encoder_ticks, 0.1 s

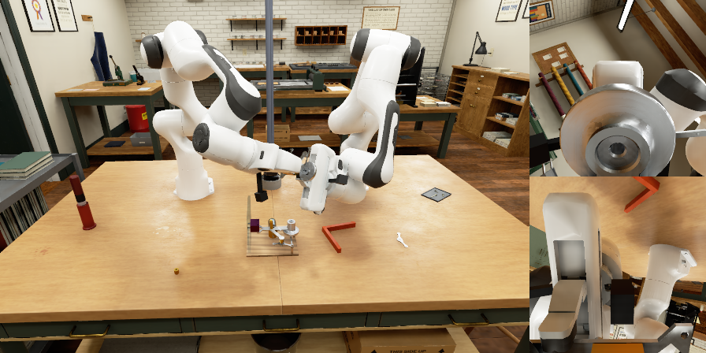R joints 1 14 26 115 57 72 37, 506 21 312, -43 75 -51, -73 -62 -29, 30. L joints -19 18 36 148 136 100 -105, 519 66 308, 43 -75 50, -53 24 81, 18. Camera 1300 -54 674, -90 2 -43, 2 100 -1
2055,2205,2344,3353,2702,2867,2472,30,1830,2250,2457,3727,3591,3186,859,18

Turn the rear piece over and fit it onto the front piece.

2055,2205,2344,3353,2703,2867,2472,0,1830,2250,2457,3727,3591,3186,859,29
